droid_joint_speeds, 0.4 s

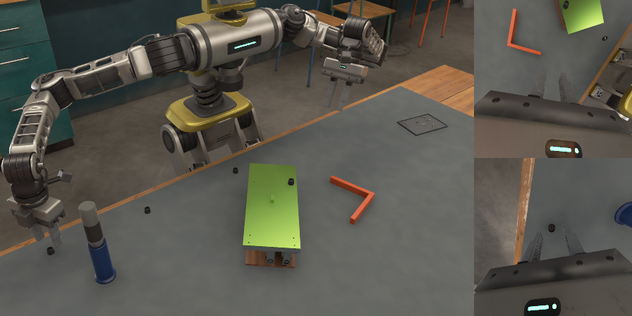R joints 117 120 -118 89 -103 86 -148, 181 -637 48, 0 0 -100, 87 50 0, 43. L joints 55 52 -36 134 -90 100 0, 336 147 213, 12 -36 -92, -95 -31 0, 26. Torso joints 359. Base. Camera 998 -710 785, -64 50 -59, 61 79 1

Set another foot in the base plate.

[0.00, -0.01, -0.05, -0.06, 0.02, -0.05, -0.02, 0.66, 0.00, 0.00, 0.00, 0.00, 0.00, 0.00, 0.00, 0.77, 0.000, 0.000, 0.000, 0.000]
